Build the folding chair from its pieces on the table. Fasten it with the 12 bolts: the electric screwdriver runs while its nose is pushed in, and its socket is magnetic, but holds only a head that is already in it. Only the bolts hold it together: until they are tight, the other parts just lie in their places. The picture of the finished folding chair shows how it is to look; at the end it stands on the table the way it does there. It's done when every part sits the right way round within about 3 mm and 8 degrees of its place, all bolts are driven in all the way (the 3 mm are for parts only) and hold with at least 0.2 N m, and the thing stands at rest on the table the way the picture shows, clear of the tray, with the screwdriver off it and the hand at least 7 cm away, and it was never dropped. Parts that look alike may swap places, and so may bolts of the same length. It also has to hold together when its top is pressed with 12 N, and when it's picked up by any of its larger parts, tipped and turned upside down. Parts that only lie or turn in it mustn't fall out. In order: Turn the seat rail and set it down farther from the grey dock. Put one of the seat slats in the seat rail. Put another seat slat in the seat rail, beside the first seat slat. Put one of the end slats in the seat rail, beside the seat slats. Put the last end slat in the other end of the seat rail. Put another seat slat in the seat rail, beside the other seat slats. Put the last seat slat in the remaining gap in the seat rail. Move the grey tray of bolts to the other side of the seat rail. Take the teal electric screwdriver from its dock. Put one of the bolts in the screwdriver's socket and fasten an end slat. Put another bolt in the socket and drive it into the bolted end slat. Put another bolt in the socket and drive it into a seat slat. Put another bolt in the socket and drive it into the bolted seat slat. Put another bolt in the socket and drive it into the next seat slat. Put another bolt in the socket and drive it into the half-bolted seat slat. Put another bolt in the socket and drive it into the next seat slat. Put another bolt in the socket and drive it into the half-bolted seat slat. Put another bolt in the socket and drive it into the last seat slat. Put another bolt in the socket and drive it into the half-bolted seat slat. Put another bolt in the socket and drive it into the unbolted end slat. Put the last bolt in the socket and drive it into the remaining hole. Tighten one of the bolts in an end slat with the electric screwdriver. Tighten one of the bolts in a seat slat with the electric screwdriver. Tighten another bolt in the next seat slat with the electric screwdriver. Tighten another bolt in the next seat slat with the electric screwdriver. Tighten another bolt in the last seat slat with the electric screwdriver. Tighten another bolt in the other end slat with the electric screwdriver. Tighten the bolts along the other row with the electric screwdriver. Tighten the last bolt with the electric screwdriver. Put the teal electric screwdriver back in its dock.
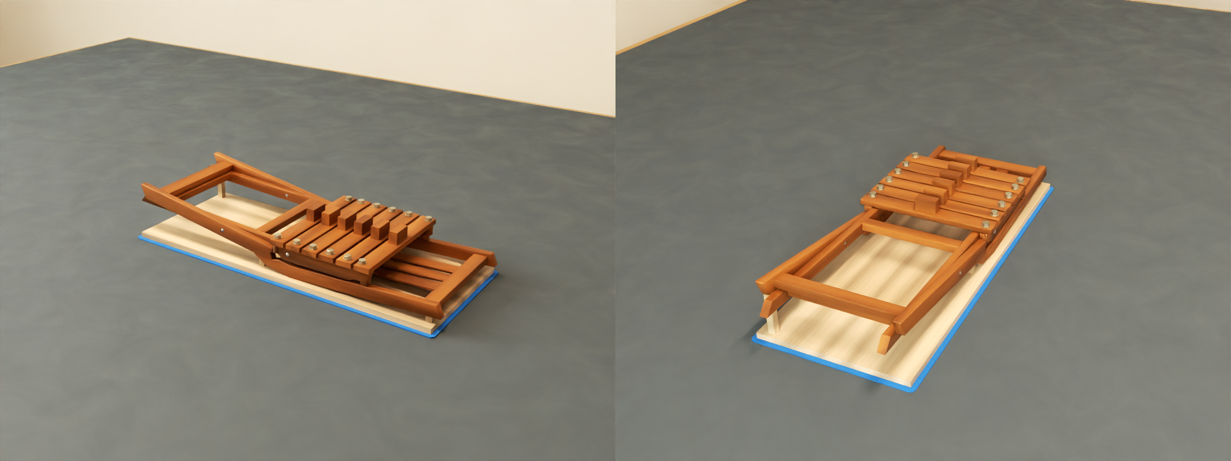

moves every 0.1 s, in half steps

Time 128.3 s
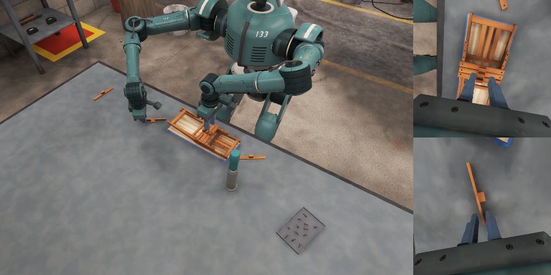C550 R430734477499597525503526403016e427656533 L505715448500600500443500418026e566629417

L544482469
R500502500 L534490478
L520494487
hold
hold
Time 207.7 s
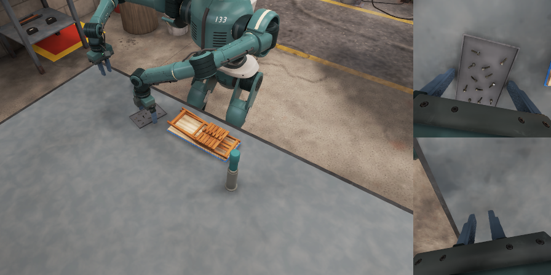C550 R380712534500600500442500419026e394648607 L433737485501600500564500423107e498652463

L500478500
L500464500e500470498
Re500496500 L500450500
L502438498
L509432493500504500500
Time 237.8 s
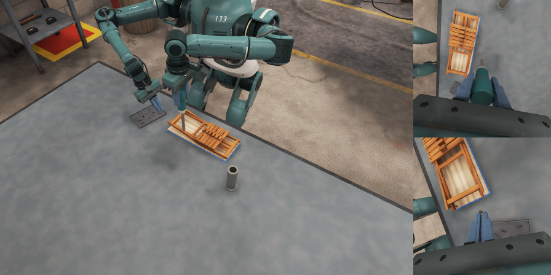C550 R452718472544588481432519429002e393653548 L479666432501600500444501417034e553619438

R557484396452474439500
R554482400447478440500
R552480399445482442500
R551480403446486446500
R550482411450488451500
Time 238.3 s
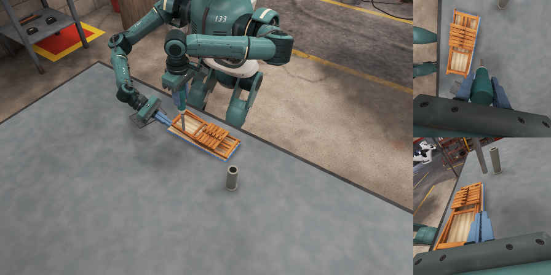C550 R466713447583541463455511411002e402679541 L479666432501600500444501417034e553619438

R546482425460492463500
R543486440470496473500
R538488458482500485500 L500498500
R531496473491500492500
R519496483
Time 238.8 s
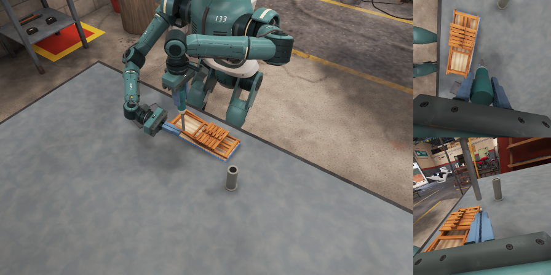C550 R475710434590517460459500409002e417691531 L479666432501600500444501417034e553619438

R514500492
R507498497
hold
R500500500
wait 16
L498500502
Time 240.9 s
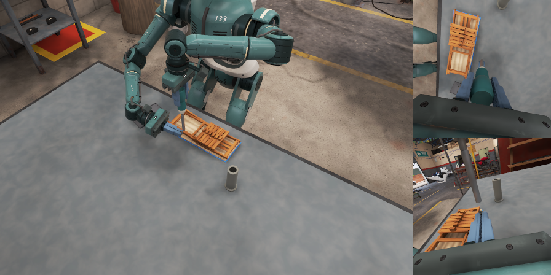C550 R476710434590517460459501409002e418691530 L479666432501600500444501417034e553619438

L493504505
L489508506
L488508508
L491506507
L493504503
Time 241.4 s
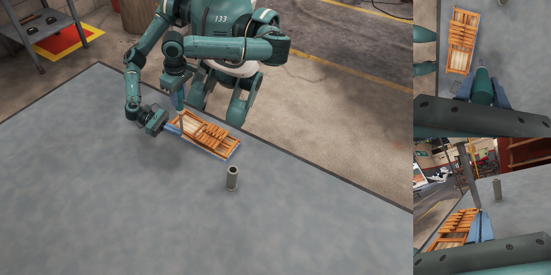C550 R476710434590517460459501409002e418691530 L477668433501600500444501417034e551620438

R500498500 L496504501
L500504500
L500504500
L500504500
hold
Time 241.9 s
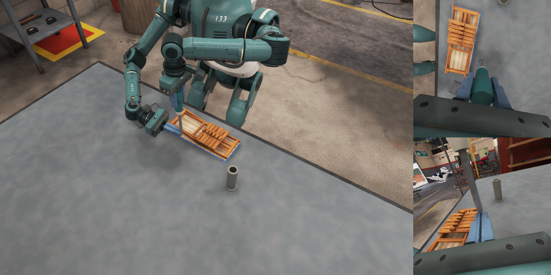C550 R476710434590518460459501409002e418691530 L476669433501600500444501417034e551621438

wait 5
L500502500
L500504500
L500506500
L502508500
hold
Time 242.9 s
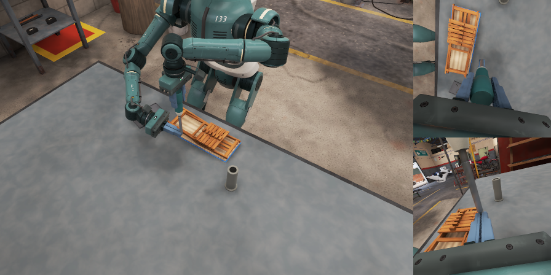C550 R476710434590518460459501409002e418691530 L476670434501600500444500417034e551621438

L500508500
R500494500498500498500
L500508500
R500496500
L502508500
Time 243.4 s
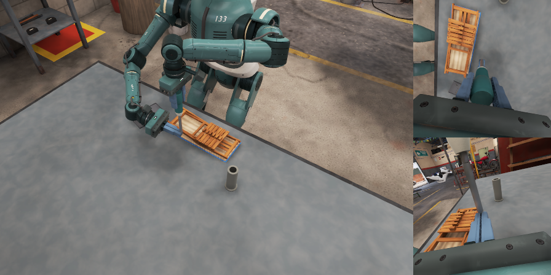C550 R476710434590518460459501409001e418691530 L476670433500600500444500417034e551621438

hold
hold
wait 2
L502502500
L502498500
hold
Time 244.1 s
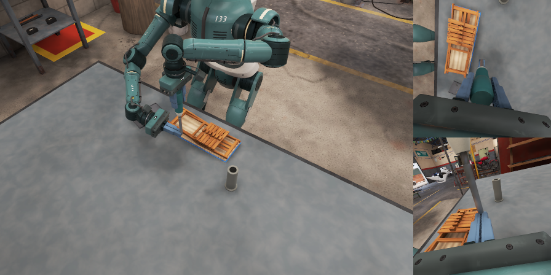C550 R476710434590517459459501409002e419691530 L476670433500600500444500417034e551621438

L500500502
hold
hold
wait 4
R500500500500500500514
R500500500500500500507
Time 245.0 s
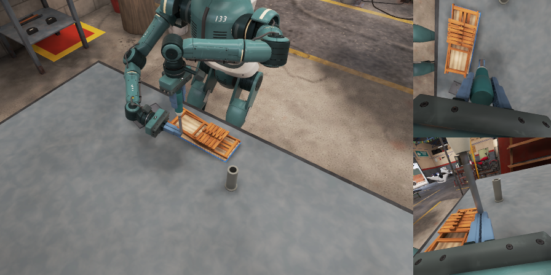C550 R476710434590517459459501409005e419691530 L476670434501600500444500417034e551621438

hold
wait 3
L500498498
L500496498
R500498502 L502494500
R493498505 L506490501
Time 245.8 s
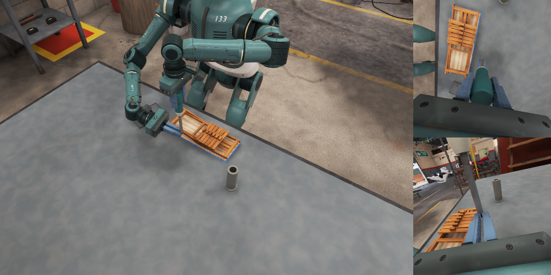C550 R476710434590517460459501409007e418691530 L476670433501600500444501417034e551621438

R484500509504500501500 L516490503
R474502522511502506500 L528496513
R464502534518504511500 L542504528e544496502
R451504550531506520500e430450539 L557512548
R442510563546510528503 L566518562
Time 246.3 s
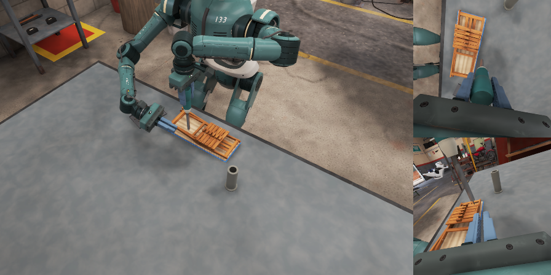C550 R469710441587530460456510411007e409686536 L485670439501600500444500417034e560620438

R436512574557518536500 L571520571
R435516584562522541500 L572524575
R434514590562528543500 L567526572
R431512592561534545500 L556526562e546506506
R431512592557538546500 L544526548
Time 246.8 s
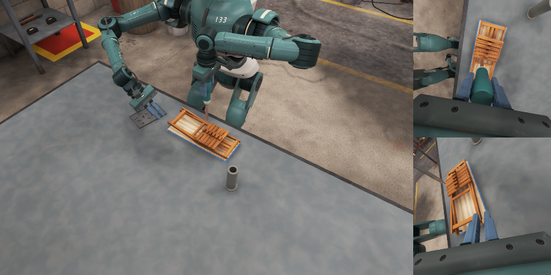C550 R452714462560575472430531435010e393659547 L502677457500600500444500417034e575623439

R429514591552540550500 L533524534
R430522587546540551500 L519518520
R433532582540540550500 L510512510
R441544573533536544500
R453548559526530537500
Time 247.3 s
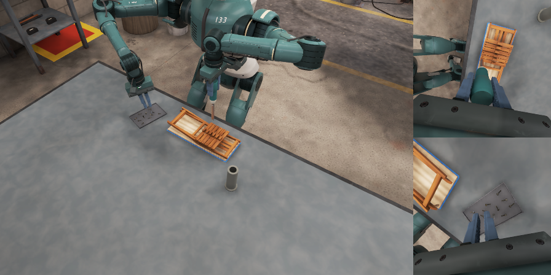C550 R434720484515599492404513475010e392644551 L507681462501600500444501417034e578624439

R469548541518522527500
R479542527509514518500
R491532515504506511500e504502487
R497522506
R500510498 L500500500
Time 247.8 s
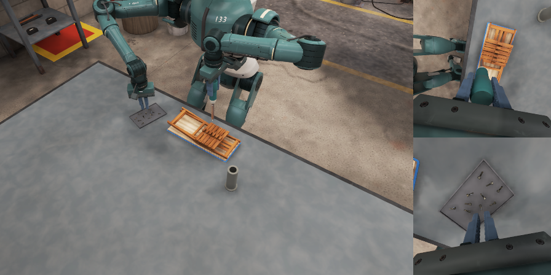C550 R430730491499600500401499487010e393644548 L507681462501600500444501417034e578624439

hold
hold
hold
hold
hold
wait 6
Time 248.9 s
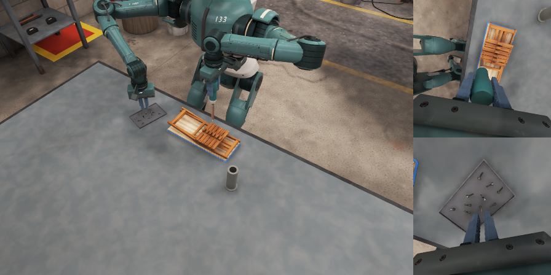C550 R430730490500600500401500487010e393644548 L507681462501600500444501417034e578624439

hold
hold
hold
hold
hold
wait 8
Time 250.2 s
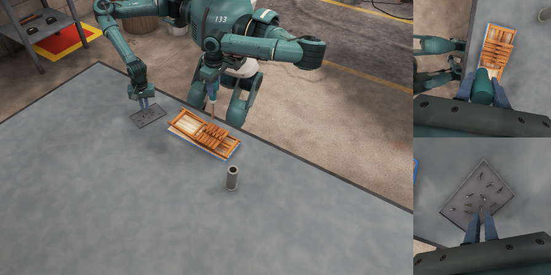C550 R430730490500600500401500487010e393644548 L507681462501600500444501417034e578624439

hold
hold
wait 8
R500504500 L500502502
R500510500500498500500 L498508502
R502516500 L498514502
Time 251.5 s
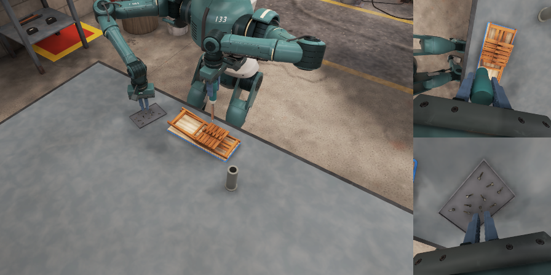C550 R430731490500600500401500487010e393645548 L507682462501600500444501417034e578624439

R502520498500496500500 L497518504
R500520498 L497518504
R500518500 L498516502
R500512500 L500510500
R500508500 L500508500
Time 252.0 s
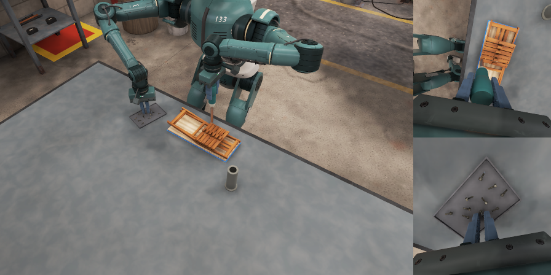C550 R430736490500600500401500485010e393647546 L506687463501600500444501417034e577626438

L500504500
L500502500
R500502500500500500490 L500500500
hold
hold
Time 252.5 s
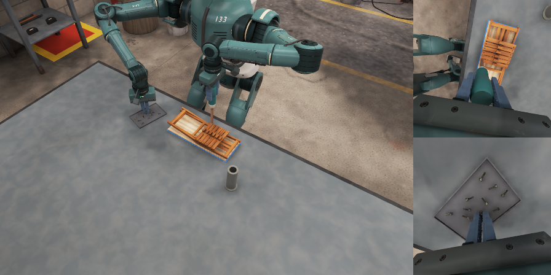C550 R430736490500600500401500485002e393647546 L506688463501600500444501417034e577626438

hold
hold
hold
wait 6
R500500502
R500496502
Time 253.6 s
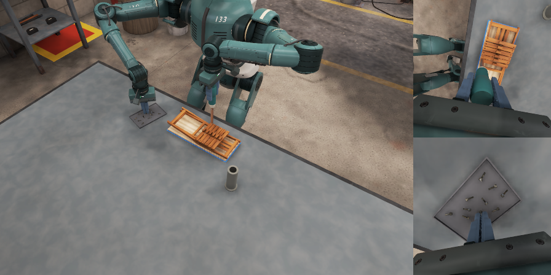C550 R430736490500600500401500485002e393647546 L506688463501600500444501417034e577626438

R500488502 L498500500
R500478500
R500474500
R500478500 L500500500
R500484500 L500502500
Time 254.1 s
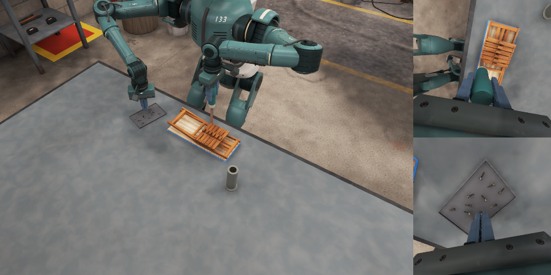C550 R430731490500600500401499485002e393645548 L506688462501600500444501417034e576627438

R500492500 L500502502
L500502502
hold
hold
L500500500
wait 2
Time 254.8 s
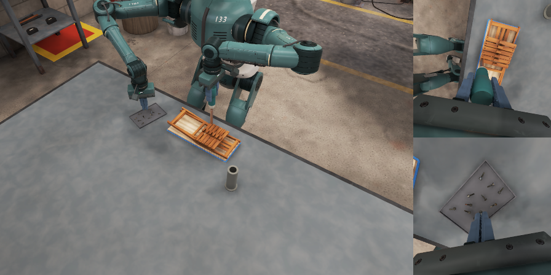C550 R430730490500600500401500485002e393644548 L506689463501600500444501417034e576627438

L500500500
hold
hold
L500502500
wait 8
R505494497500498498500 L500504500
R511486494499496496500 L500508500
R522472488495490491500 L500512500
R536458482492482486500
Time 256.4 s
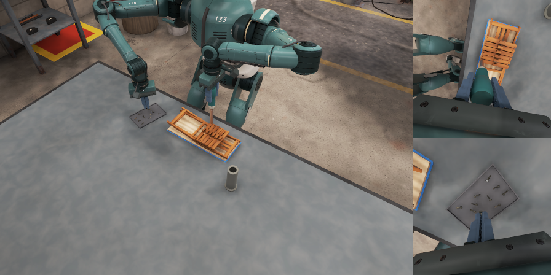C550 R433726489504600498402504480002e393644548 L506690463501600500444501417034e576627437

R552450470489474482500
R568450461486468477500
R583456454480462474500e508500479
R592468451477458472500 L500508498
R598482448473456471500
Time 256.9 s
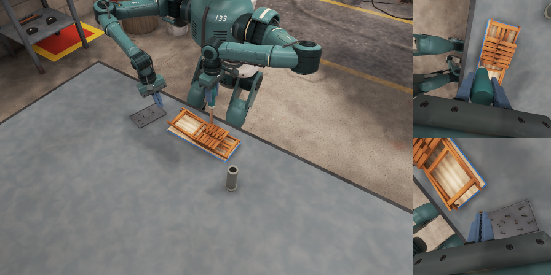C550 R453715478528595487416517448002e394643544 L506690463501600500444501417034e576627437

R603492445469456470500 L500508500
R603498445464456471500
R601504446460458471500
R594512451460462475500e522560469
R587522454461468477500 Le504502503
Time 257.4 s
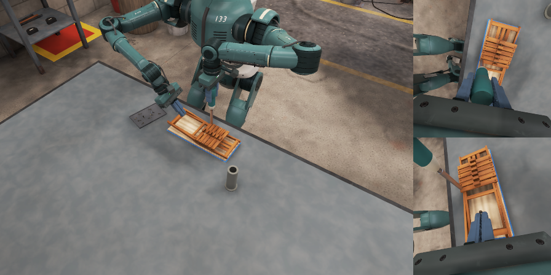C550 R479716464556579474446511416002e399657535 L506690463501600500444501417034e576627437

R579532457467474482500
R565536463474480487500 L500506500
R548538472483488493500 L500508500
R532536479490494496500
R518528487
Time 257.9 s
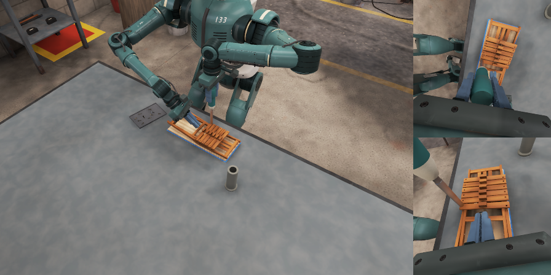C550 R493725457567568470459501409002e407671528 L506690463501600500444501417034e576627438

R509520493 L500508500
R504514499 L500506500
R500508500 L502502500
R500510500 L502498500
hold
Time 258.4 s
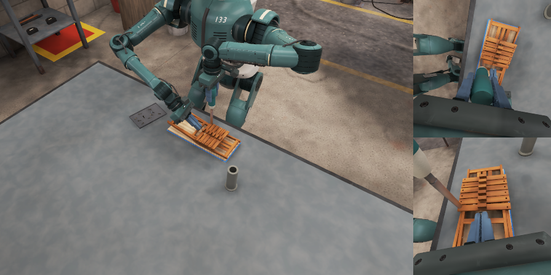C550 R494726456567568469458500409002e408673528 L506690463501600500444500417034e576627438

L500500498
hold
hold
L500500500
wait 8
L500498500
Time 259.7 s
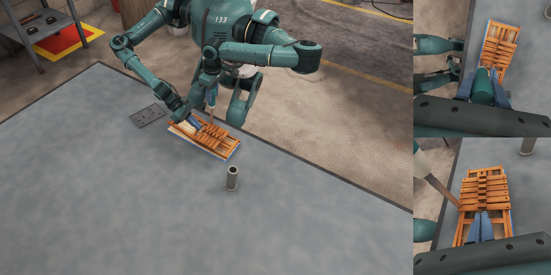C550 R494726456567568470458500409002e408673528 L506690463501600500444500417034e576627438

L500494498
L500488498
L498480498
L498478498
L497476495
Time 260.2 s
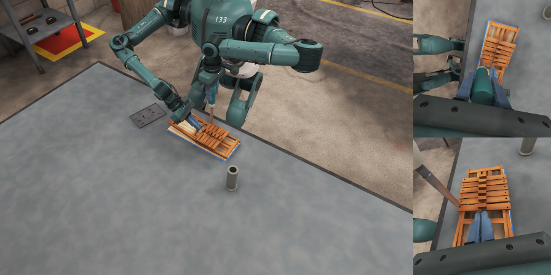C550 R494726456567568470458500409002e408673527 L506686462501600500444501417034e576626438

L495474495
R498506502 L493474495
R496500501 L493474493
R490488500500500500500 L492472490
R483470495499500496500 L490472490
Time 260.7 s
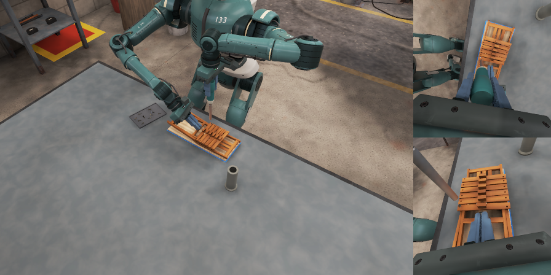C550 R493726456567568470458500409002e408672528 L504680461501600500444501417034e576624439

R472458485496500489500 L485472483
R464456475493500483500 L478474472
R455462466488500474500 L467474456e478486500
R449470457484500463500 L455472442
R445478452481500458500 L447470432
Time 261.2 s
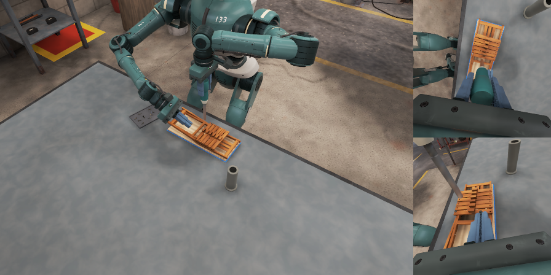C550 R483715449578551465459501409002e406679535 L497673452501600500444501417034e571621439

R448480450481500458500 L442472427
R457480454482500462500 L442474427
R471484456485502469500 L442476435
R490488464490502478500 L450484451e449492503
R509490471494500487500 L459490467
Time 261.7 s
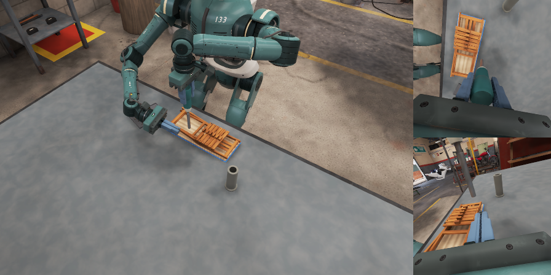C550 R474711437589520460459501409002e415692533 L482667435501600501444501417034e557620438

R518494479497500495500 L473494481
R517496487 L483500493
R510498492 L492502501
hold
hold
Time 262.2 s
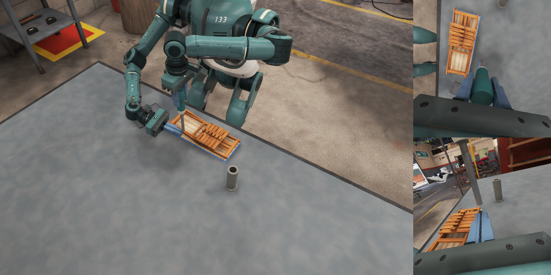C550 R477710434590517460459501409002e418692530 L478667432501600500444501417034e552620439

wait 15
L498500502
L495502503
L491504507
L491504507
L493504505
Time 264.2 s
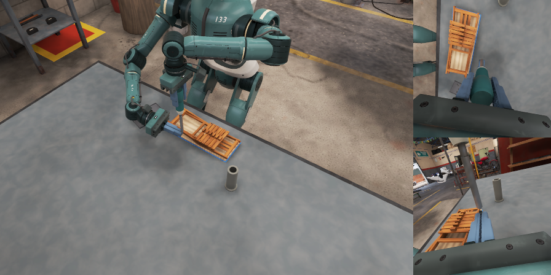C550 R477710434590517460459501409002e418692530 L477668433501600500444501417034e551620439

L495502503
L498504502
R500498500 L500504500
L500506500
hold
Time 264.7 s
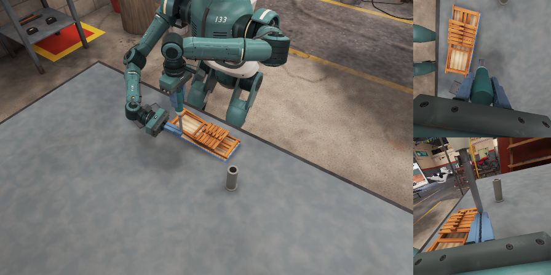C550 R477710434590517460459501409002e418692530 L476669434501600500444501417034e551620438

hold
L500500500
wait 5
L500504500
hold
L500506500
L500506500
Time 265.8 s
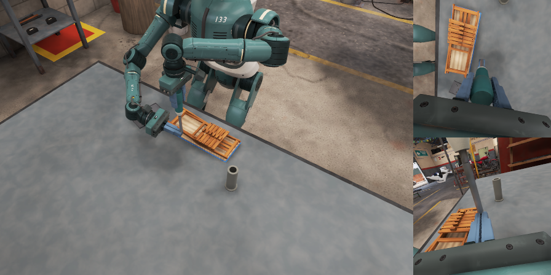C550 R477710434590518460459501409002e418692530 L476670434501600500444501417034e551621438

L500508500
R500496500498500498500
hold
L502506500
L502508500
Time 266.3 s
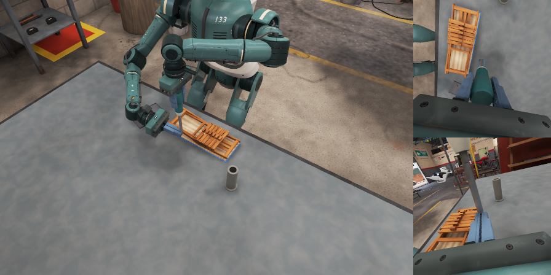C550 R477710434590518460459501409002e418692530 L476670434501600500444501417034e551621438

hold
L500508500
hold
L500504500
L500502500
L500498500
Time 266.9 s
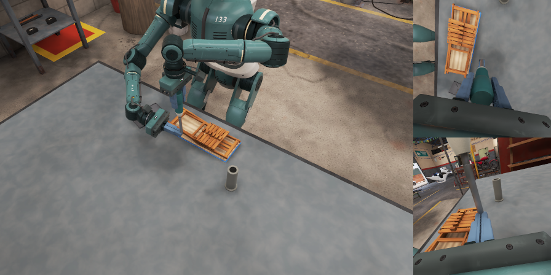C550 R477710434590518460459501409001e418692530 L476670434501600500444501417034e551621438

L500498500
L500498500
hold
hold
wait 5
R500500500500500500514
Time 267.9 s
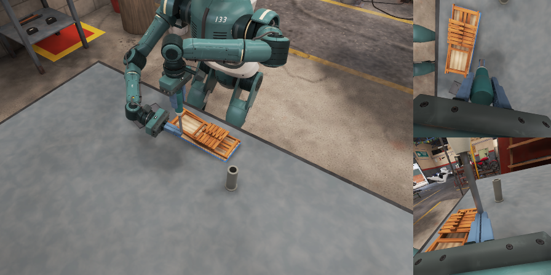C550 R477710434590517460459501409001e419692530 L476670434501600500444501417034e551621438

R500500500500500500508
hold
hold
hold
hold
hold
